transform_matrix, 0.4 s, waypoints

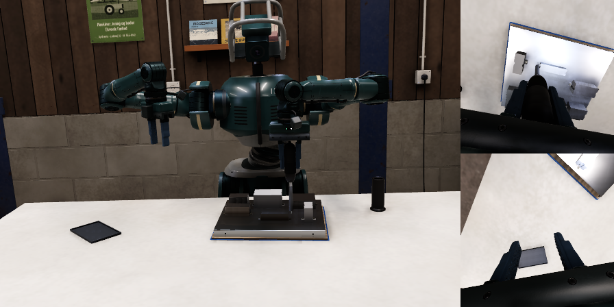R 389 -300 1017, 0 0 -100, 69 72 0, 54. L 473 91 953, 0 0 -100, -6 -100 0, 33. Base. Camera 1792 35 1279, -97 -8 -21, -8 100 -5
right matrix: -0.721 0.693 0.000 0.389 0.693 0.721 0.004 -0.300 0.003 0.003 -1.000 1.017; gripper: 0.054
left matrix: 0.998 -0.060 -0.001 0.473 -0.060 -0.998 -0.002 0.091 -0.001 0.002 -1.000 0.953; gripper: 0.033
base: 0.000 0.000 0.000

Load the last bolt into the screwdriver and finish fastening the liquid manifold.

right matrix: -0.721 0.693 0.001 0.389 0.693 0.721 0.004 -0.300 0.003 0.004 -1.000 1.017
left matrix: 0.998 -0.060 -0.001 0.473 -0.060 -0.998 -0.003 0.090 -0.001 0.003 -1.000 0.951; gripper: 0.015
